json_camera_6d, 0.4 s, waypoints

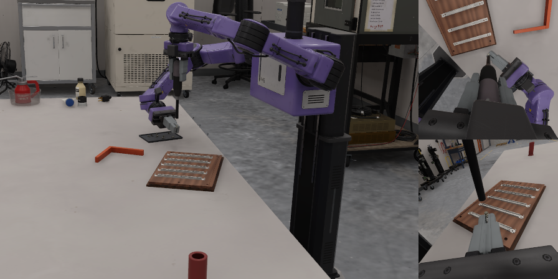R -124 -40 2062, 51 51 -69, -84 13 -52, 3. L -109 -219 1997, -4 96 29, -85 -19 50, 32. Base. Camera 667, 4 -96 -29
{"right": {"position": [-0.124, -0.040, 2.062], "rotation": [0.183, -0.849, -0.496, -0.842, 0.125, -0.524], "gripper": 0.003}, "left": {"position": [-0.109, -0.219, 1.997], "rotation": [-0.533, 0.230, -0.814, -0.845, -0.188, 0.501], "gripper": 0.032}, "base": [0.000, 0.000, 0.000]}

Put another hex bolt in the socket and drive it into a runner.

{"right": {"position": [-0.123, -0.040, 2.062], "rotation": [0.183, -0.849, -0.496, -0.842, 0.125, -0.525], "gripper": 0.005}, "left": {"position": [-0.109, -0.199, 2.003], "rotation": [-0.533, 0.231, -0.814, -0.845, -0.188, 0.500], "gripper": 0.022}, "base": [0.000, 0.000, 0.000]}
